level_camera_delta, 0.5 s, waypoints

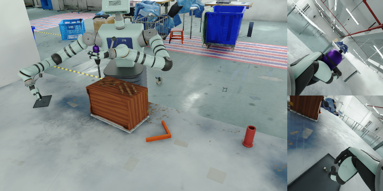R -713 720 1271, 27 96 8, 36 -2 -93, 4, tips 15 28 90, 15 52 92, 5 36 62. L -323 382 1184, -99 -8 12, 12 -4 99, 0, tips 11 -38 97, 17 -26 97, 5 -37 69. Base. Camera 750, -2 49 87, 100 4 0

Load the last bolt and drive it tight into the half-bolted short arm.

R494508509504527494499t500500500i500500500m500500499 L500500500500500500500t514485493i504518485m500500493 B500500500
